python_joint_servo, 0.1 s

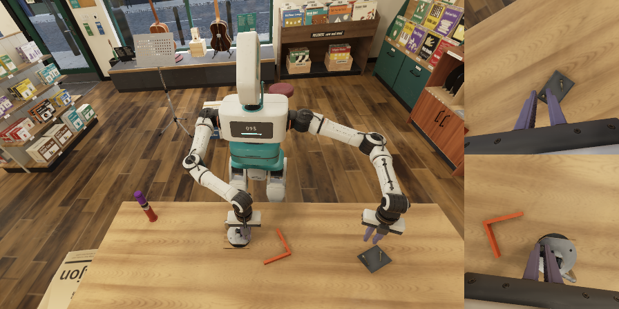R joints 81 1 -81 61 -102 93 52, 531 18 116, 0 1 -100, 12 -99 -1, 9. L joints 68 71 -69 76 83 -89 -8, 464 530 101, 0 0 -100, 21 98 0, 22. Torso joints 341. Base. Camera 983 137 1038, -71 -21 -67, -19 98 -10
right.servo_j([1.416, 0.026, -1.410, 1.065, -1.778, 1.622, 0.901])
right.gripper.move(0.009)
left.servo_j([1.189, 1.239, -1.197, 1.323, 1.450, -1.550, -0.148])
left.gripper.move(0.022)
torso.move(0.341)
base.move(0.000, 0.000, 0.000)

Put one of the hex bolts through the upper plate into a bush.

right.servo_j([1.416, 0.021, -1.411, 1.054, -1.775, 1.627, 0.896])
right.gripper.move(0.023)
